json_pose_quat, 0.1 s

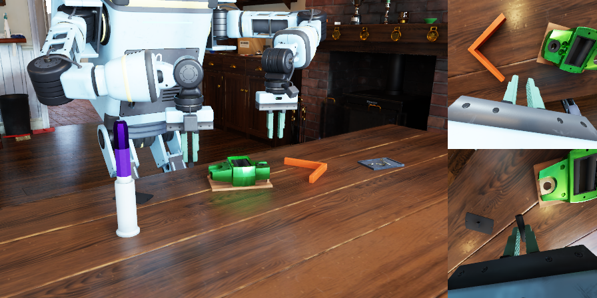R 485 -128 104, -4 2 -100, 43 90 0, 13. L 462 171 115, 0 0 -100, -43 -90 0, 19. Base. Camera 1343 -621 405, -79 55 -28, 57 82 0
{"right": {"position": [0.485, -0.128, 0.104], "rotation": [0.023, -0.220, -0.975, -0.006], "gripper": 0.013}, "left": {"position": [0.462, 0.171, 0.115], "rotation": [0.002, 0.975, -0.221, 0.000], "gripper": 0.019}, "base": [0.000, 0.000, 0.000]}

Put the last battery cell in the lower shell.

{"right": {"position": [0.485, -0.127, 0.104], "gripper": 0.009}, "left": {"position": [0.462, 0.172, 0.115], "rotation": [0.003, 0.975, -0.221, 0.000]}, "base": [0.000, 0.027, -0.002]}
